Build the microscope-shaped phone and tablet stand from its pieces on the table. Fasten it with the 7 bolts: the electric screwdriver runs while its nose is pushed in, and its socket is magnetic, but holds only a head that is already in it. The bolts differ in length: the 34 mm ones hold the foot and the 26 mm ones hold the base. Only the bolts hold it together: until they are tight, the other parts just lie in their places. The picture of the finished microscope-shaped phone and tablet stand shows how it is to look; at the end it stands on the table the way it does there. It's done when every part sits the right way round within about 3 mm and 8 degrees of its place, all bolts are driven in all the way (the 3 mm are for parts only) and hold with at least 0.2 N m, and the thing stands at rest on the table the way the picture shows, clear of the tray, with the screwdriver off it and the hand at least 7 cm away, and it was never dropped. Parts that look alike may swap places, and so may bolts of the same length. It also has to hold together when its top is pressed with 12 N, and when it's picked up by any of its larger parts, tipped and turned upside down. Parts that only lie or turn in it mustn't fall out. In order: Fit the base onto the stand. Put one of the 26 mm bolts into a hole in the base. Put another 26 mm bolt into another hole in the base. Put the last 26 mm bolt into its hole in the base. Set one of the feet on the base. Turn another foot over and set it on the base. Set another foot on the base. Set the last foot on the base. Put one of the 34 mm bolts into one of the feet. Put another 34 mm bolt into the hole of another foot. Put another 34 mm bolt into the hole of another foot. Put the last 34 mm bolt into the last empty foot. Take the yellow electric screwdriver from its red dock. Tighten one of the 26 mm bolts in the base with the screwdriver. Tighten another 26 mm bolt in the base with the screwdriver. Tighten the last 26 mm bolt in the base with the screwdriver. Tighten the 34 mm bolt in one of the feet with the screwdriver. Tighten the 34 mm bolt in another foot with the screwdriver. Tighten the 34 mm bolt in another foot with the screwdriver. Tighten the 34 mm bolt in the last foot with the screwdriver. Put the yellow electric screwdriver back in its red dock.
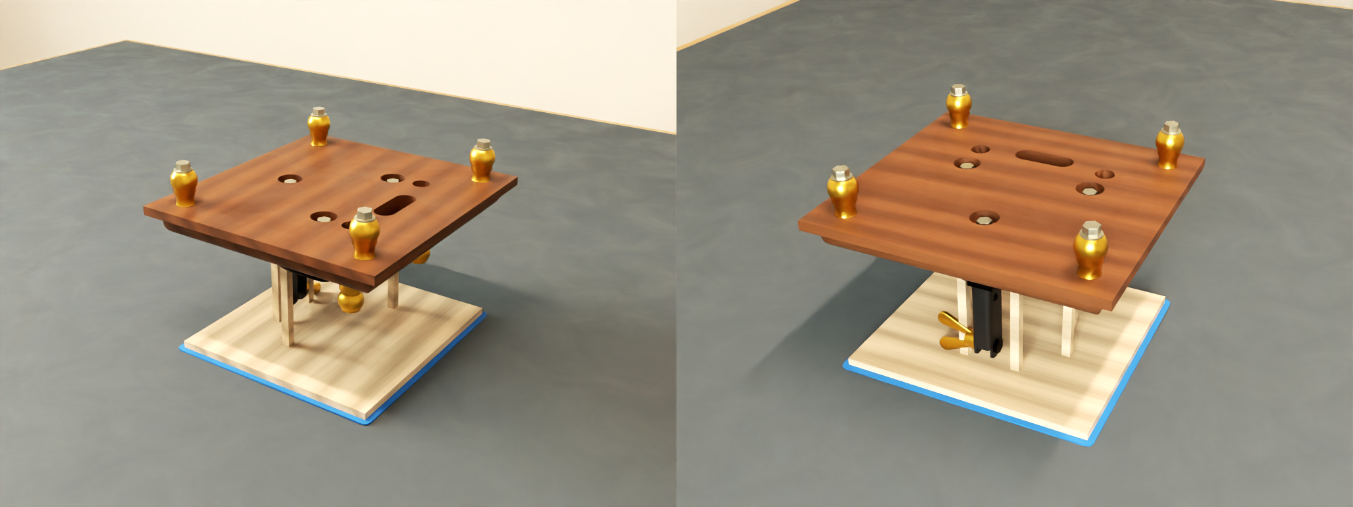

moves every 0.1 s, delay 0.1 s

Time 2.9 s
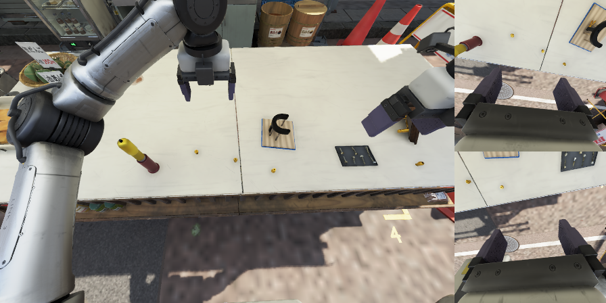C564 R583563293501600500600499503094e641554251 L487572325501600500600499503094e422559294 E498563

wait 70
B500499500
B500495500
B500489500
B500481500
B500473500
B500466500
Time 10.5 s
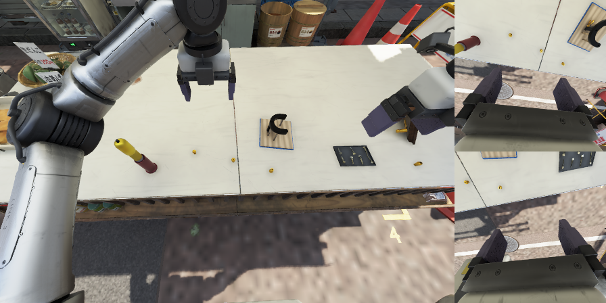C564 R583563293501600500600499503094e643554251 L487572325501600500600499503094e424559294 E498563

B500460500
B499454500
B499448500
B500442499
B500438499
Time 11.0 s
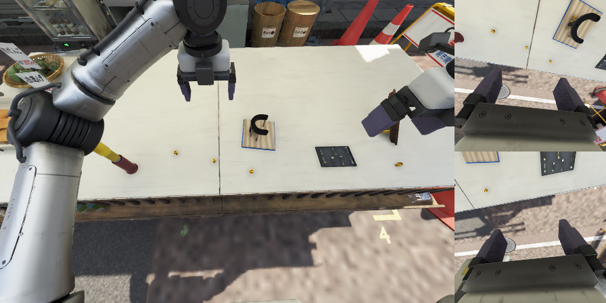C564 R583563293501600500600499503094e644554251 L487572325501600500600499503094e425559294 E498563

B500434500
B500431500
B500429500
B500427499
B499425500
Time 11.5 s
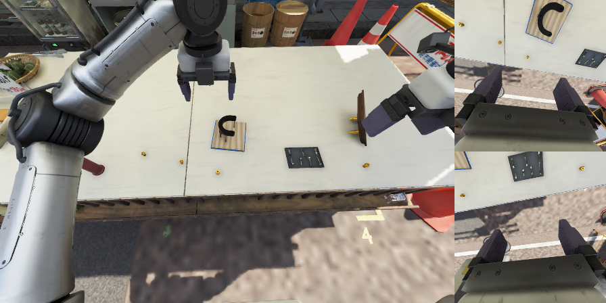C564 R583563293501600500600499503094e641554251 L487572325501600500600499503094e422559294 E498563

B499425500
B500426500
B500427499
B500428499
B500431500
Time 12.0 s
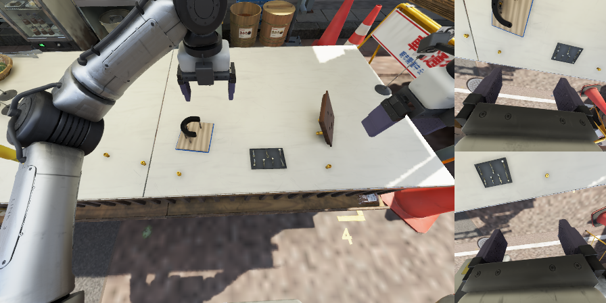C564 R583563294501600500600499503094e641554251 L487572325501600500600499503094e422559294 E498563

B500435500
B500438500
B500443500
B500448500
B500454499
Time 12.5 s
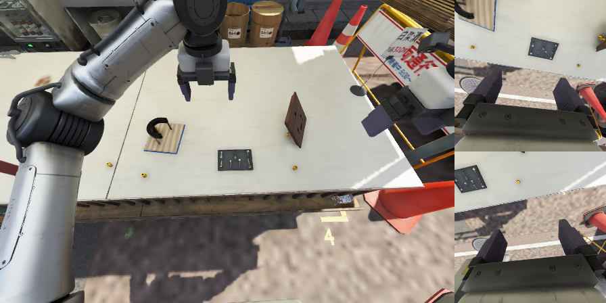C564 R583563294501600500600499503094e643554251 L488572325501600500600499503094e424559294 E498563

B500460499
B500467500
B500474500
B500481500
B500488500
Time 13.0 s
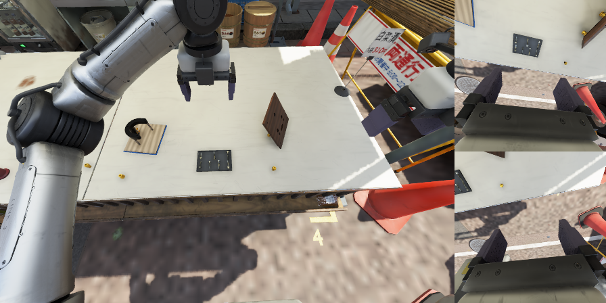C564 R583563294501600500600499503094e640554251 L488572325501600500600499503094e422559294 E498563

hold
hold
hold
hold
hold
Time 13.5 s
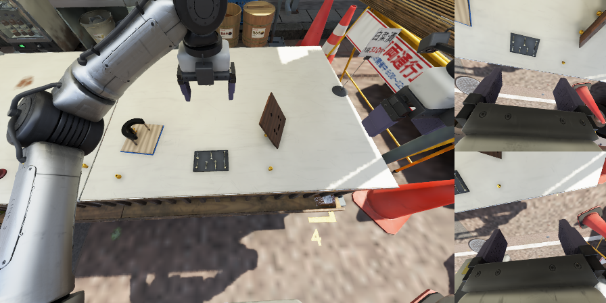C564 R583563293501600500600499503094e641554251 L487572325501600500600499503094e422559294 E498563

hold
hold
hold
hold
hold
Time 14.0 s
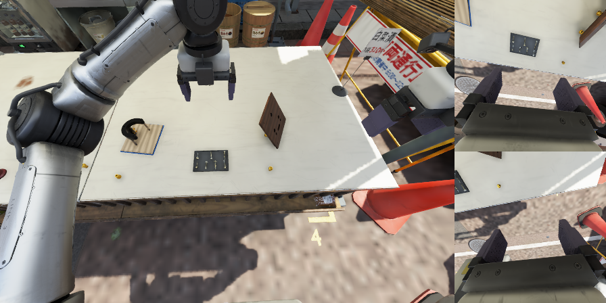C564 R583563293501600500600499503094e641554251 L487572325501600500600499503094e422559294 E498563

hold
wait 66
L501501501500500500486
L504503503499501498500
L509507507499503496465e502498500
L516512512498505493500e504494500
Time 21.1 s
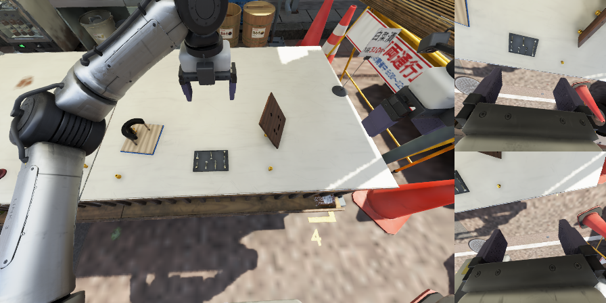C564 R583563293501600500600499503094e641554251 L489574326504600499600496501092e423559294 E498563

L521518517497506490460e507494501
L525524521496507488467e510499502
L527528523496508486500
L529532523497508485500
L528533521497508485500
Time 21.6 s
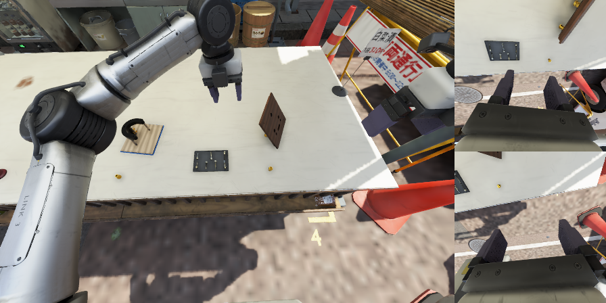C564 R583563294501600500600499503094e641554251 L503587337524597491596475489050e429562295 E498563

L527533521498509485500
L527534522498509484500
L528534521499508484500
L528533520499507484500
L529530518499507485500
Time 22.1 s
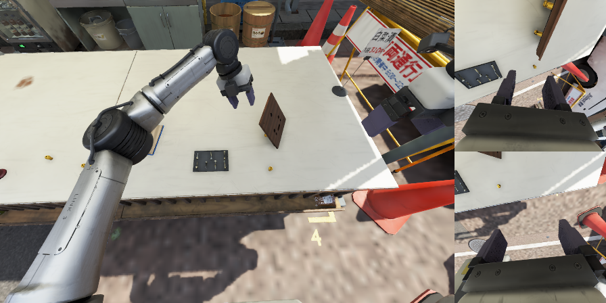C564 R583563293501600500600499503094e641554251 L518604348547586482583449477050e443576296 E498563

L529528516500506487500
L526523511500505490500
L520518506500503492500
L513512502
L507507500
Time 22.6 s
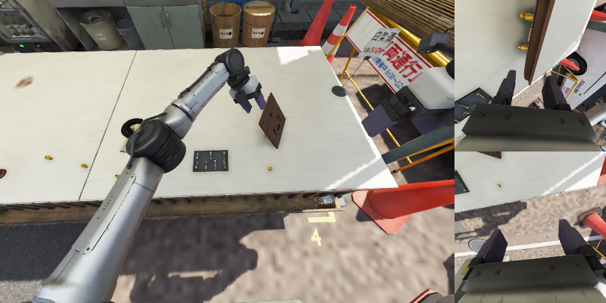C564 R583563293501600500600499503094e640554251 L529614352559577477572436472050e458580294 E498563

hold
hold
L500500500
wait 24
L501502500
L502504499500500499496
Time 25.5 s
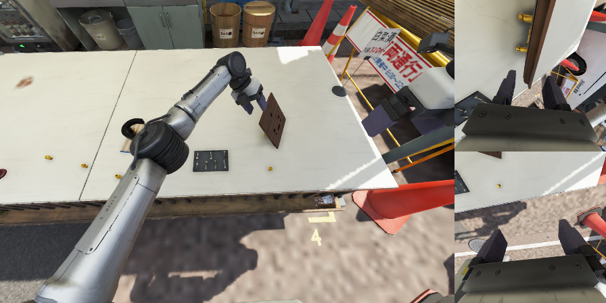C564 R583563293501600500600499503094e641554251 L530616352559577477572436472050e460581294 E498563

L505508497
L508511495500501499489
L510514494
L511515495
L511514496
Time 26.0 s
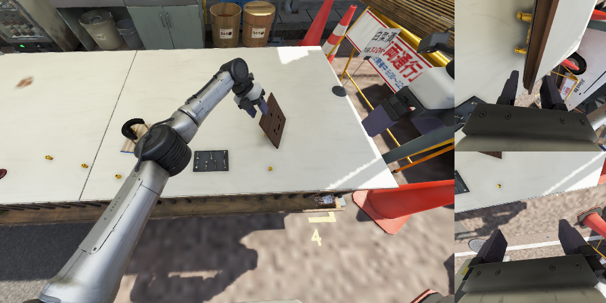C564 R583563293501600500600499503094e641554251 L533620351560576476570435471039e461584293 E498563

L510513496
L508511497
L506509498
L505506499
L503504499
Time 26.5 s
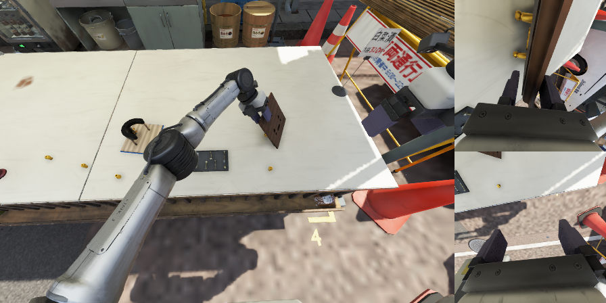C564 R583563293501600500600499503094e641554251 L538627349560576476570435471039e466587291 E498563

hold
L500501500
hold
L500500500500500500461
hold
hold
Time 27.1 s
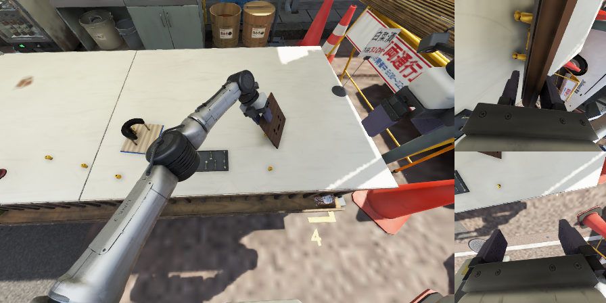C564 R583563293501600500600499503094e641554251 L539627349560576477570435471039e466587291 E498563

hold
hold
hold
hold
hold
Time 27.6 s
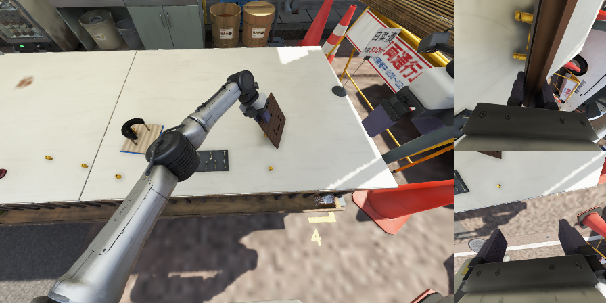C564 R583563293501600500600499503094e641554251 L539628349560576477571435471022e466587291 E498563

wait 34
R500495500 L501495500e501493500
R500487500e500488500 L501487500e501485500
R500479500e500479500 L501477501500500500500e500477500
R500474501e500474500 L500471502e498474501
R500471501e500471500 L499468502e498471500
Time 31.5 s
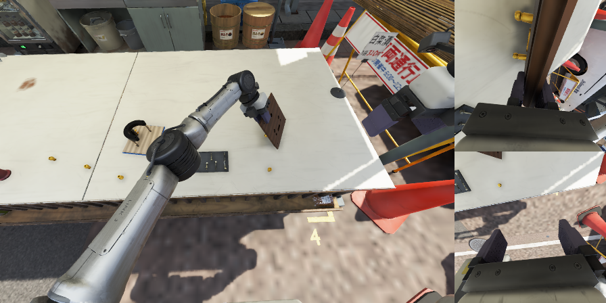C564 R583563293501600500600499503094e641554251 L539628348559577476571436471022e467586291 E498563

R500472501e501471500 L499469501501500498500e498471500
R500475500e501474500 L500474500e499475499
R500481500e501481500 L500480500e500481499
R500490500 L500489500
hold
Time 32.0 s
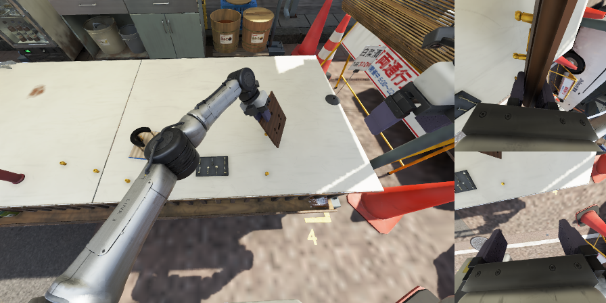C564 R583561293501600500600499503094e640553251 L539626349560577476571436471022e467585291 E498563

R500500500
L500497500500500499500
L501497501
hold
hold
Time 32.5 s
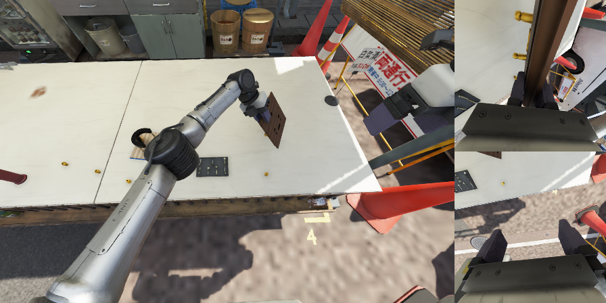C564 R583562293501600500600499503094e640553251 L539626348560576476571435471022e466586291 E498563

hold
hold
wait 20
B500505500
B500514500
B500525500
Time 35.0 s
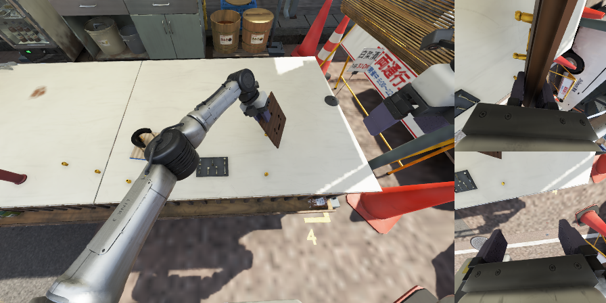C564 R583562294501600500600499503094e639553251 L539626348560576476571435471022e465586291 E498563

B500536500
B500546500
B500554500
B500560500
B500565500
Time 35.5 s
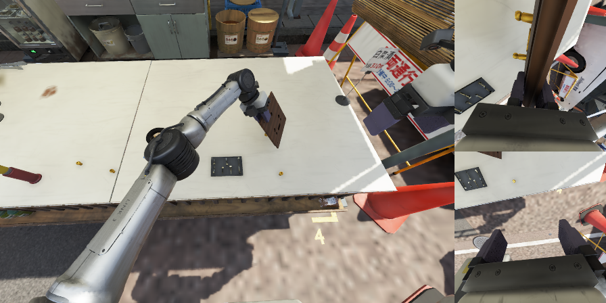C564 R583562294501600500600499503094e640553251 L539626348560576476571435471022e466586291 E498563

B500568500
B500569500
B500569500
B500566500
B500562500
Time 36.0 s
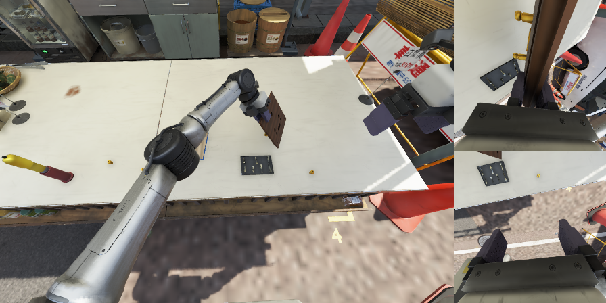C564 R583562293501600500600499503094e640553251 L539626348560576476571435471022e466586292 E498563

B500556501
B500549501
B500540500
B500530500
B500520500
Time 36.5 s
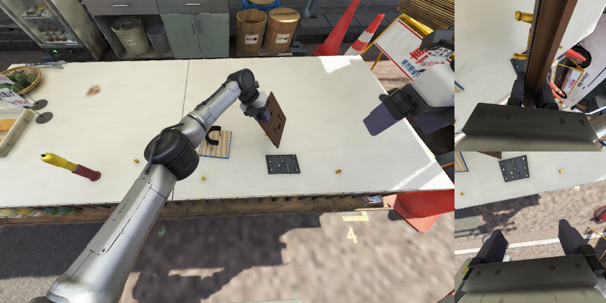C564 R583562293501600500600499503094e639553251 L539626348560576476571436471022e465586291 E498563

hold
hold
hold
hold
hold
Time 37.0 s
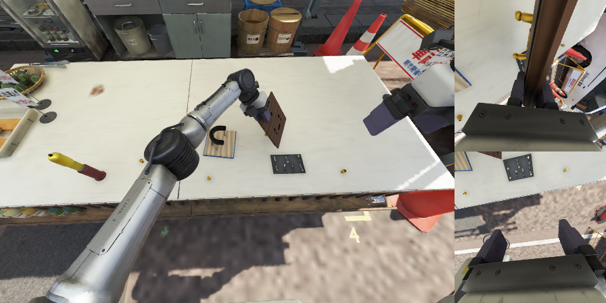C564 R583562293501600500600499503094e640553251 L539626348560576476571435471022e466586292 E498563

hold
hold
hold
hold
hold
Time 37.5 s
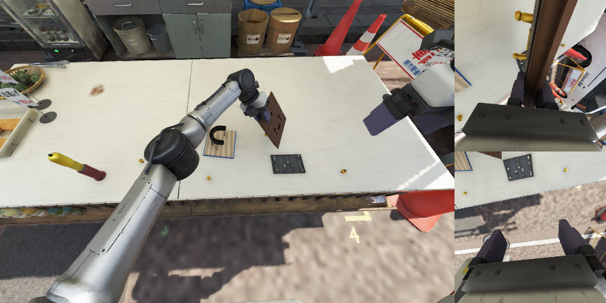C564 R583562293501600500600499503094e640553251 L539626348560576476571435471022e466586292 E498563

hold
hold
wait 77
R500502501500500500486 L498499500500500498500
R499506503 L493499499500499497500
R497514506500500500460e501498498 L485500498499498494500
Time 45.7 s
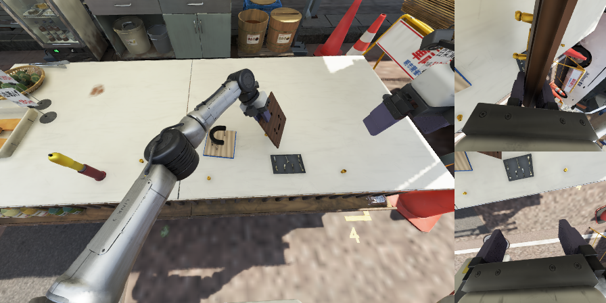C564 R583562294501600500600499503094e640554251 L538626348561576476570435471022e463587292 E498563

R495523509e501497497 L476500497498497490500
R495532511500500500460 L468500496498496486500
R495539513500500500460 L461500494497495484500
R494542513500500500464 L458500493497495483500
R494544513 L458501493497495483500
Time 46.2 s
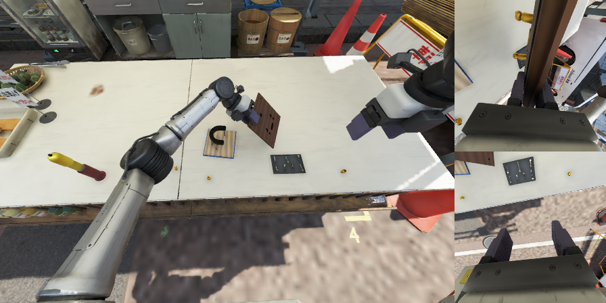C564 R581575298501600500600499503067e641555251 L526627346574563478559422478022e442599291 E498563

R494545512 L459501493496496483500
R495546511e499512505 L459501493496496483500e461526480
R495545511 L458502494496496483500
R494544511 L458504494496495482500
R494545511500501500500 L459505494496495482500
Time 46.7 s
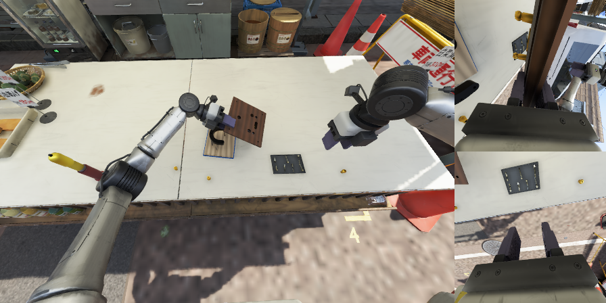C564 R578602305501600499600499503040e639565255 L503628342592534482532406489022e417617279 E498563

R495546511 L459506493497496483500
R496545511 L462507493497497484500
R496544511e494514509 L466510494497497485500
R495544512 L473512496497497488500e490513484
R495543513 L482513497498498492500
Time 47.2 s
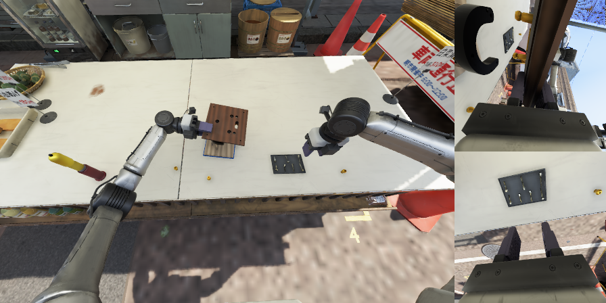C564 R575625311501600499600499502040e636572261 L483631338599506487505400497022e408628267 E498563

R494541513 L489510500499499495500
R495536513 L496508501500500497500
R496526511 L500503501
R497517509 L501501500
R497509505
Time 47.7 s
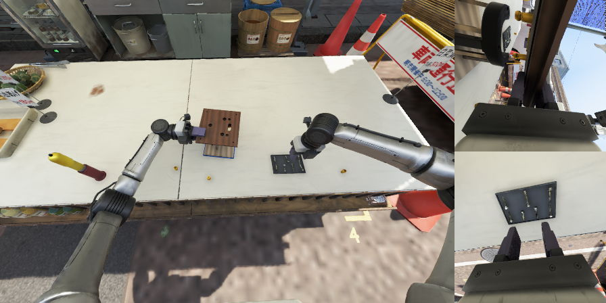C564 R573643316501600499600499502040e632579265 L480636338599500488500400499022e408629266 E498563

hold
hold
hold
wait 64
L500500501
L499503501
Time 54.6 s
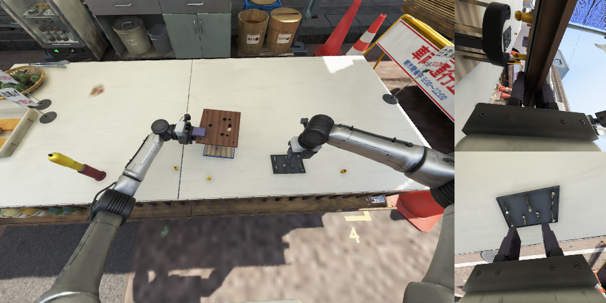C564 R572645318501600500600499502040e631580266 L480636338599500488500400499022e408629266 E498563

L499507502501500498500
L499510502
L500510501500499498500
L500510500
L500510500
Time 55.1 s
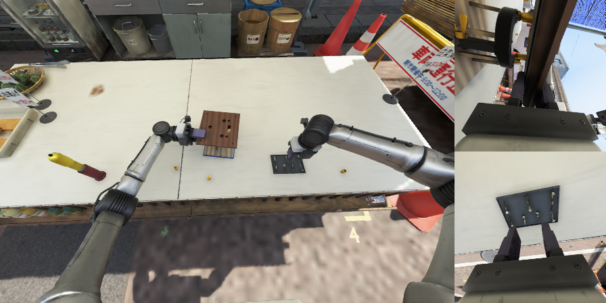C564 R572645318501600500600499502040e631580266 L479641338599499489499400499022e410631265 E498563

L500510501
L501507501
L501504501
hold
L500500500
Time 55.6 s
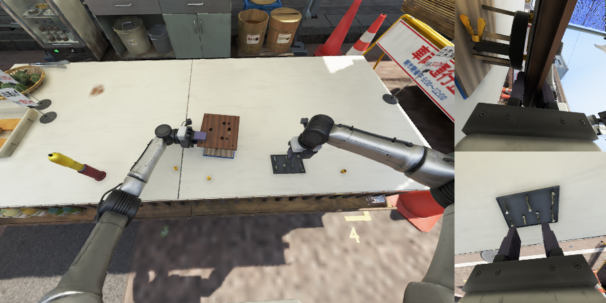C564 R572645318501600500600499502040e631580266 L479645338599499489499400499022e412631266 E498563

hold
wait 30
L499500501
L499501501
L500501501
L500501500
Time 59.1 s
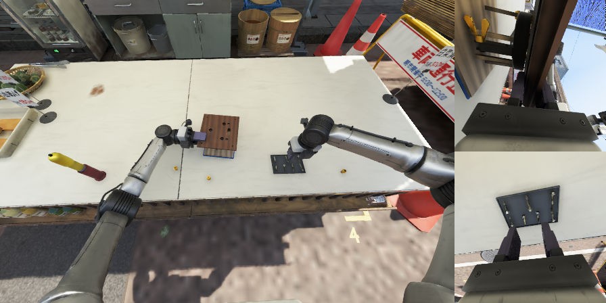C564 R572645318501600500600499502040e631580266 L479646339599499489499400499022e412631266 E498563

L500501500
L500501500
L500501500
hold
hold
hold
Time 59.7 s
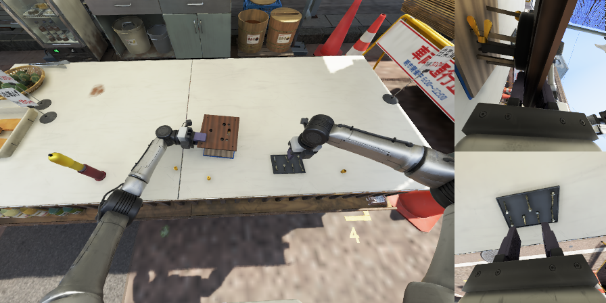C564 R572645318501600500600499502040e631580266 L479647338599499489498400499022e413632266 E498563

hold
hold
hold
L499500500500500500500
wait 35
L499500500500500501518
hold
L499501500500500500500
hold
L500500500
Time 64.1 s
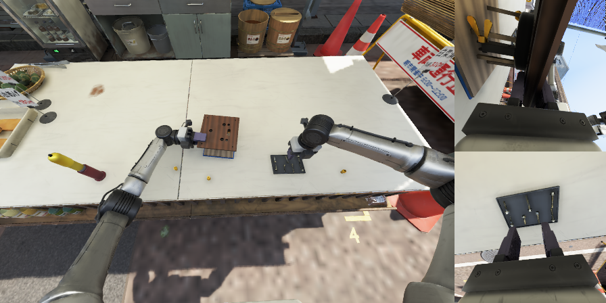C564 R572645318501600500600499502040e631580266 L479647338599499489499400499029e413632266 E498563

hold
R500500500500500500496
R500501500500496500500 L498500500
R499501499500490500490 L494500501
R498502497500480500500 L486500502
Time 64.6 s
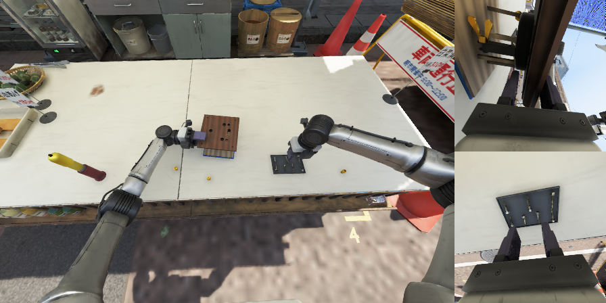C564 R572645318501600500600499504040e630580266 L479647338599499489499400499040e413632266 E498563

R497503496499468501492 L480499503
R497505495499458501500e500498501 L475499502500500502500
R497506494499452501500 L472498500500500505500e481492498
R497506494499449501500 L474495496500500511500
R497506494499447501500 L478492493500500517500
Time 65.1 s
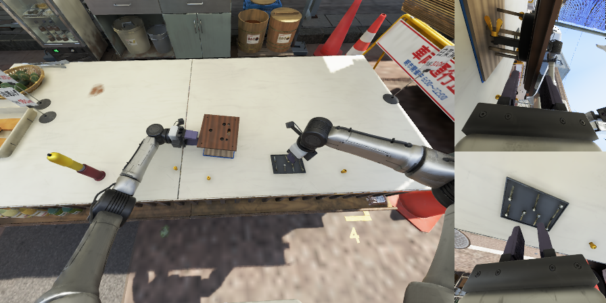C564 R571647316500600499574501568026e630579267 L467646339599504489504400499040e404628265 E498563

R497507494499447501500 L483489489500499524500
R497507495499448501500 L487484486501499528500
R497507495499449501500e498499503 L490481485501499530500
R497507496499449502500 L492479486501499531500e469464501
R498506496499449502500 L493478486501499531500
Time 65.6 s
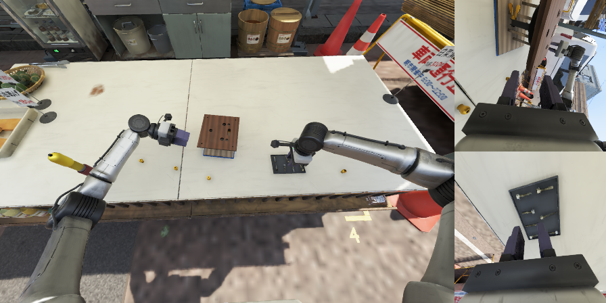C564 R570651314500600497489503599026e630579268 L458639333587548491549413498040e386614262 E498563

R498507495499449502500 L494476486501498531500
R498508495499449503500 L494477486500498531500
R498507495499449503500 L493476486501498531500
R498508496499451503500 L492476486502498531500
R497509496499455503500e497499503 L493476485502497531500
